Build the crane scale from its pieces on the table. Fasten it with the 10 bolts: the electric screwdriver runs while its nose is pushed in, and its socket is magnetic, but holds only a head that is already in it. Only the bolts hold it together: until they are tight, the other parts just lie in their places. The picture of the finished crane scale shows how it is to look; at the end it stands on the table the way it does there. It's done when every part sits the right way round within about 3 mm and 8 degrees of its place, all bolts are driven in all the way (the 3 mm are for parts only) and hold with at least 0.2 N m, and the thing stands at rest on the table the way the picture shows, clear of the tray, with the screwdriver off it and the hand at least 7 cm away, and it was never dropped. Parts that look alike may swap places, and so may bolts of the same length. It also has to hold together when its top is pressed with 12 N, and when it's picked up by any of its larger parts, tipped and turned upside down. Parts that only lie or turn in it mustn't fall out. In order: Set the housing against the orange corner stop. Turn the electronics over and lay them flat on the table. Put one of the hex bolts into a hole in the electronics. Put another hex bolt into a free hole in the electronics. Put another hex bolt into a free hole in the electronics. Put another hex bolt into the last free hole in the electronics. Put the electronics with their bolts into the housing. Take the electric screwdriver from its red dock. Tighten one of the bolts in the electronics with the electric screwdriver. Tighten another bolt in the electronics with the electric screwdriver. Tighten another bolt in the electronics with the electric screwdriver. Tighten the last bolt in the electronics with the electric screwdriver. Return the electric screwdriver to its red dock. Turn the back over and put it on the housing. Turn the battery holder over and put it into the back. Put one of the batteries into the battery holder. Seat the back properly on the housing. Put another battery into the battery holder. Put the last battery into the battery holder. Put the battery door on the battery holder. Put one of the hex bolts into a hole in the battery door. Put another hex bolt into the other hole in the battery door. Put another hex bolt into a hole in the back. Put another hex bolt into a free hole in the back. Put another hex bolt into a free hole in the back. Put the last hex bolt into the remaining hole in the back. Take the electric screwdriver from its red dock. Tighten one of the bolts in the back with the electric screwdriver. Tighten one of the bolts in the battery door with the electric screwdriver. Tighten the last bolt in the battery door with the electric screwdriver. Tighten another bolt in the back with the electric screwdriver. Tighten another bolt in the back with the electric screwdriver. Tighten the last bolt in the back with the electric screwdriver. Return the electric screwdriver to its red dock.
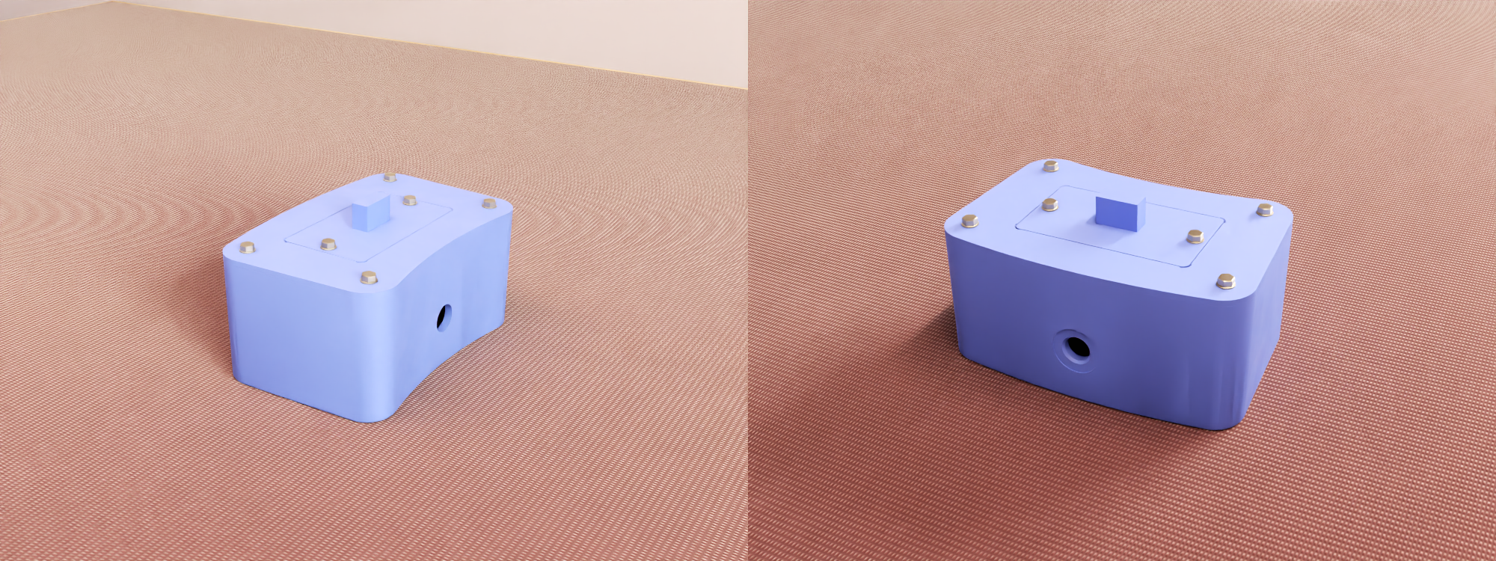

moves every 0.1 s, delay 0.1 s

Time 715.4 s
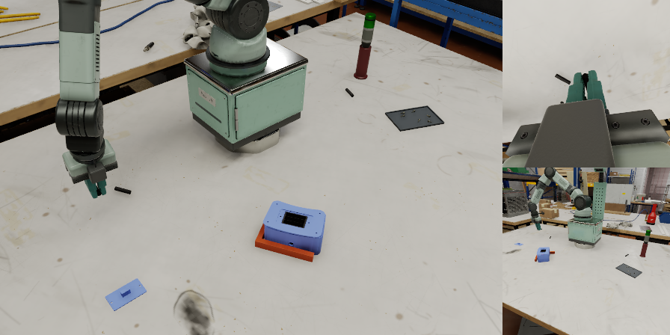C540 R411677442490598517414500448009e428553478

R527496495498519499500
R527495494498520499500e509494497
R527496493499520499500
R527497494499519499500
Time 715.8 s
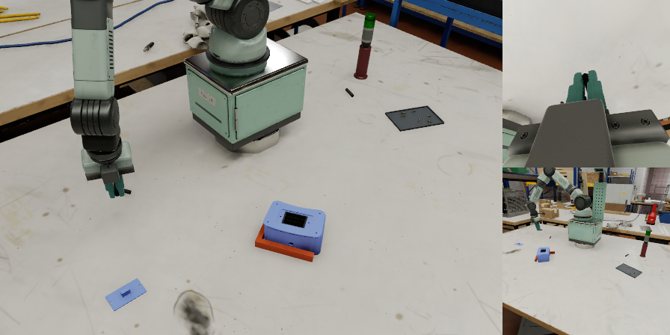C540 R423675439496598517403500475009e433550475

R528497496498519500500
R528497496498519500500
R529499495499519500500
R528499495499519500500
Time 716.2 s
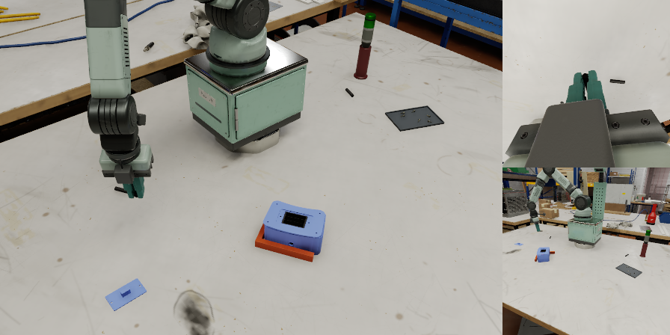C540 R434674437501599515400500503009e439548472

R529499496498519500500
R529498496498519500500
R528498497499519500500
R528498496499520500500
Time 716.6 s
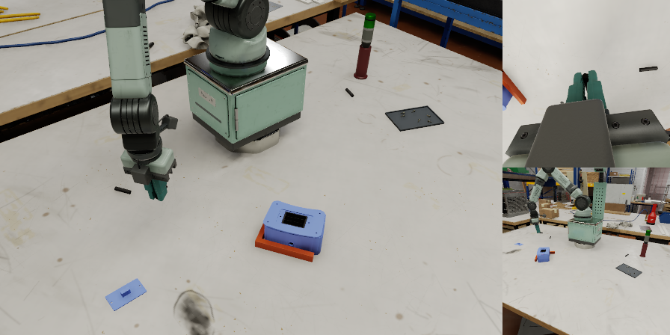C540 R447674435504599512405500531009e446545469

R529499495498520500500
R528499497498519501500e517495495
R528499498499519501500
R527499498499519501500
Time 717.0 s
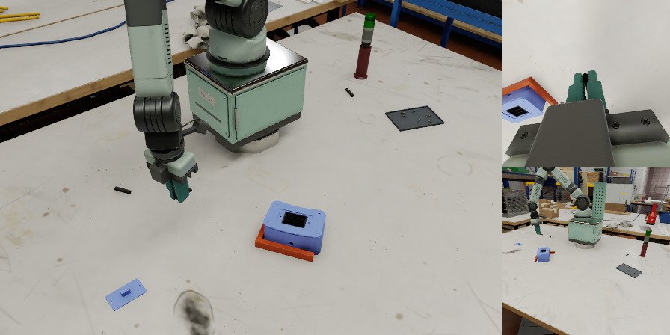C540 R459673433506599509418500557009e454543467

R526500497499520501500
R526500497499520501500
R526499498499519501500
R527499498499519501500
